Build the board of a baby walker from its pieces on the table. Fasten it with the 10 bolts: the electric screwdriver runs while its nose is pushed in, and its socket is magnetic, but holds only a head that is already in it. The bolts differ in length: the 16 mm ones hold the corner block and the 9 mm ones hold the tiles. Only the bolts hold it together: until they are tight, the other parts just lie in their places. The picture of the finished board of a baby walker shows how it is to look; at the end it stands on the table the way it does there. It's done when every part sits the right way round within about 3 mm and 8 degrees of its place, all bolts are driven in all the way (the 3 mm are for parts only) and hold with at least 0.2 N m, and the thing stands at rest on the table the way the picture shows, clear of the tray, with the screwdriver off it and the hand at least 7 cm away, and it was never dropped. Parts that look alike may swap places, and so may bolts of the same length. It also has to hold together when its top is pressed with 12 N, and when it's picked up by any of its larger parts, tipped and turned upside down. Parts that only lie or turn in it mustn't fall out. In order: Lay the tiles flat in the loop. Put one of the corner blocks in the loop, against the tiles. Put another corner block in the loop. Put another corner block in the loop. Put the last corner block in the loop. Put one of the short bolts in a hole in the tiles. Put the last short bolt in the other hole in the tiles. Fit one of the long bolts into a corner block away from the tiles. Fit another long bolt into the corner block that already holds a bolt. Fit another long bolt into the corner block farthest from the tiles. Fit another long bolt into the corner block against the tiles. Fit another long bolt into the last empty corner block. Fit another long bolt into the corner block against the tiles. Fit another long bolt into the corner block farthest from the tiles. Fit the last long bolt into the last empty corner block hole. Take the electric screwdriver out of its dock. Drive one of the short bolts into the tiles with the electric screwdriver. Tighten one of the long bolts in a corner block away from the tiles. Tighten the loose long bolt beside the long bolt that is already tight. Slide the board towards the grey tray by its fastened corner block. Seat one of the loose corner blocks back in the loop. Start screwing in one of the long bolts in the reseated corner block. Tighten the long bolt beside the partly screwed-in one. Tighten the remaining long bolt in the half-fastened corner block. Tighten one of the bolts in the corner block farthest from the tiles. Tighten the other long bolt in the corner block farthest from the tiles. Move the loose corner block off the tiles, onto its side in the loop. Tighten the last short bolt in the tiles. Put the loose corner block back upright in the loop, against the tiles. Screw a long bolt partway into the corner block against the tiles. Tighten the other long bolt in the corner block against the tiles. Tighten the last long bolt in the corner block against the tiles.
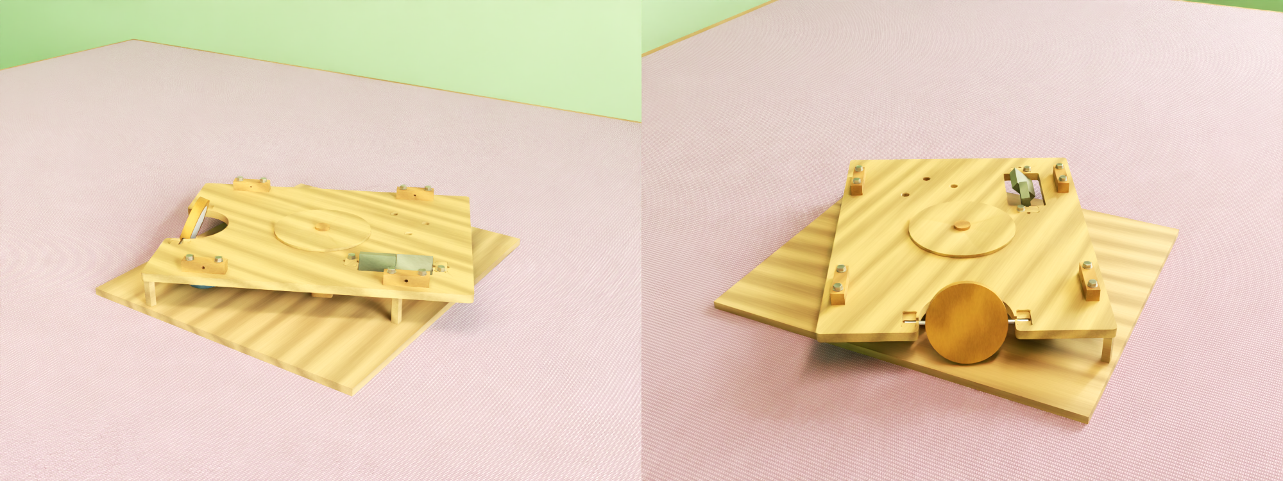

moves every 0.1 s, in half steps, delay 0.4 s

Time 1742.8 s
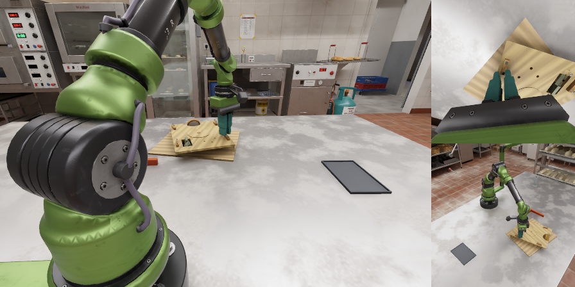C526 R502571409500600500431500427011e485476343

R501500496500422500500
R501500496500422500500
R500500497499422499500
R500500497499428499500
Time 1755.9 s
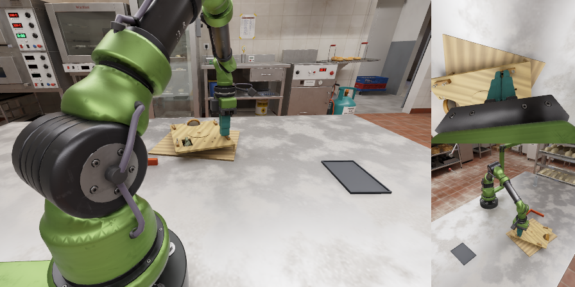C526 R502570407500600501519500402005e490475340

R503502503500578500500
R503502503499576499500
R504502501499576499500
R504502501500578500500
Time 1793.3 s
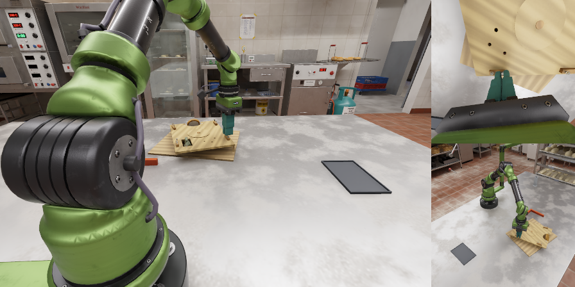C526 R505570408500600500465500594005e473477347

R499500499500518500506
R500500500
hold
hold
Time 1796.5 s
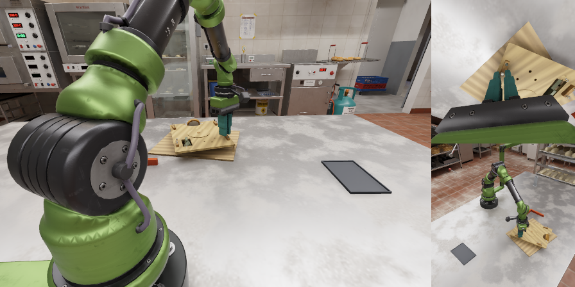C526 R502571408500600500438500422011e485475342

R500500497500422500500
R503500497500422500500
R501500496500424500500
R501498496500430500500
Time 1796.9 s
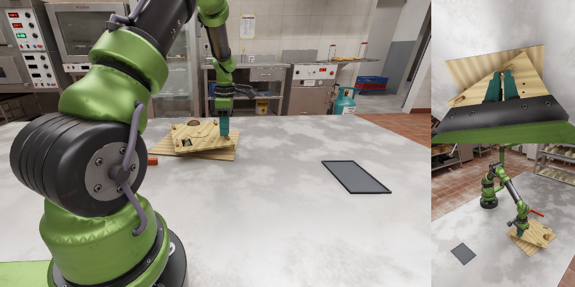C526 R502571407501600500490500400011e488475341

R503498497500442500500
R501500499500462500500
R500500500500482500500
hold
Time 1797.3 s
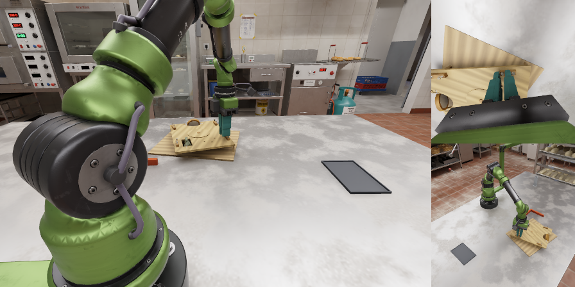C526 R502571407500600500545500411011e492476339

hold
hold
hold
hold
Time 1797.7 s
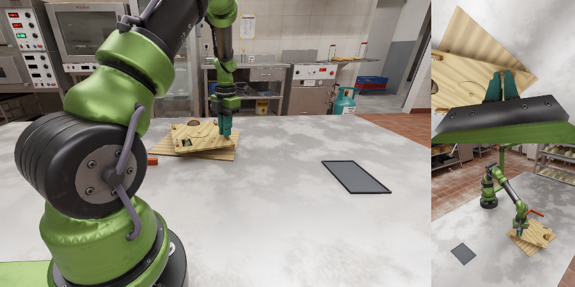C526 R502570406500600501565500424011e494476338

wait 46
R500502500
R500502500500504500500
R500502500500516500500
R499500501500534500500
R497500503500550500500
R497500503500560500500
R500500503500564500500
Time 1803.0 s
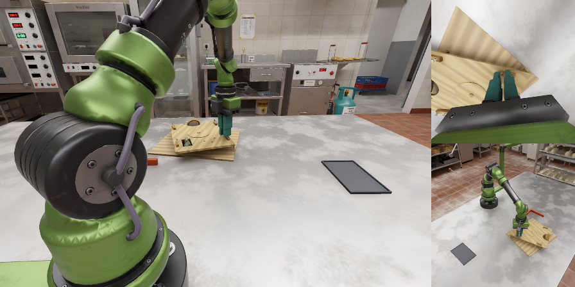C526 R502571406500600501563500422011e494476338

R500498503500566500500
R500500503500566500500
R499500504500564500500
R500500506500564500500
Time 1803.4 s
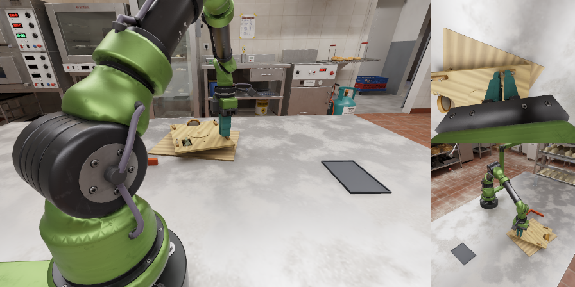C526 R502571407500600500530500404011e491476339

R500500506500566500500
R502500504500566500500
R503500503500560500500
R501500501500548500500
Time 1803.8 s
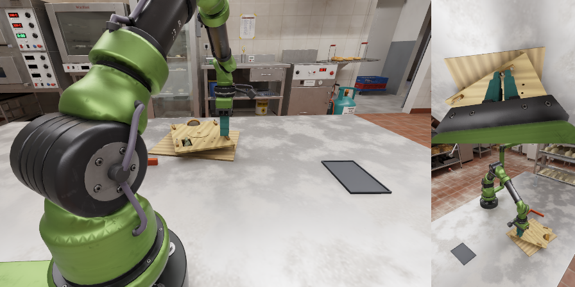C526 R502571408500600500482500402011e488475341

R503502500500532500500
R503500500500516500500
R503500497
R503500494
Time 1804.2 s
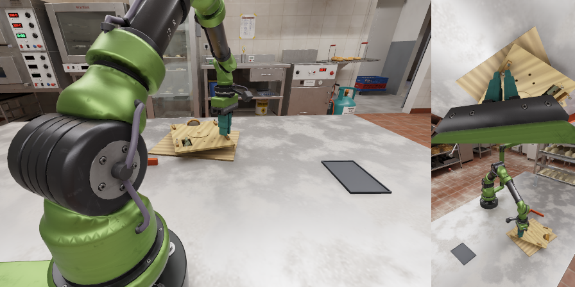C526 R502571408501600500440500420011e485476342

R504500496
R503500497
R503500497
hold
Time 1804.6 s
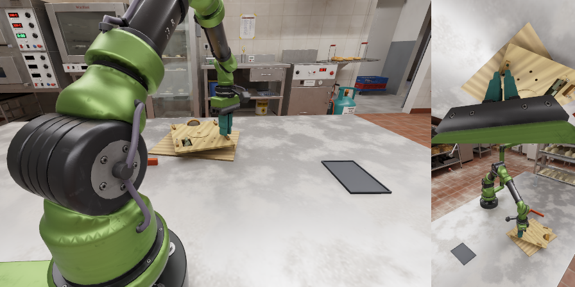C526 R503571408501600500432500427011e485476342

hold
hold
hold
hold
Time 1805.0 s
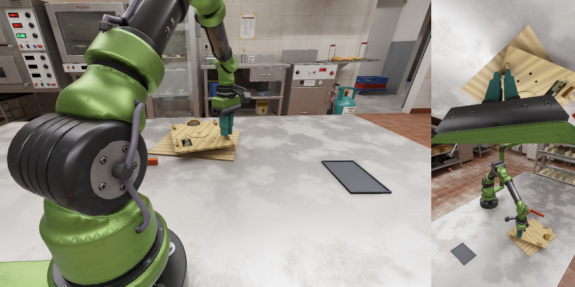C526 R504571407501600500432500427011e485475342

hold
hold
hold
hold
hold
hold
hold
hold
hold
hold
R499502501
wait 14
R500500497
hold
R501498499
hold
hold
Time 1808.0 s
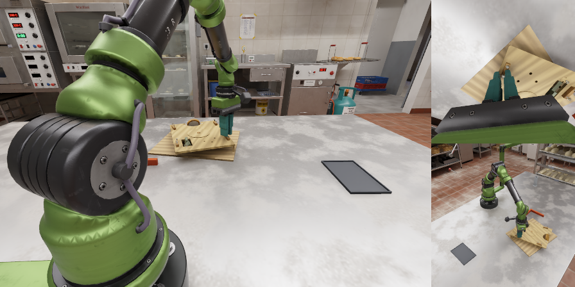C526 R503571407501600500432500427011e485475342

hold
hold
hold
hold
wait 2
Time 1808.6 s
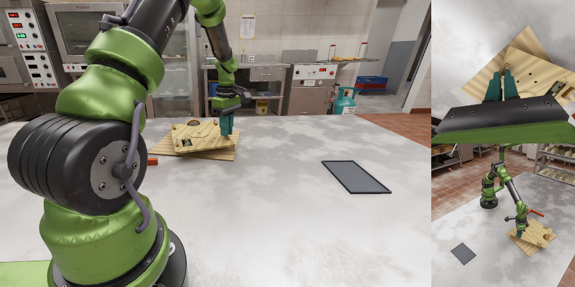C526 R504571407501600500432500427011e485475342

hold
hold
hold
hold
hold
hold
R499502499
hold
hold
hold
hold
hold
R500500500500500500489
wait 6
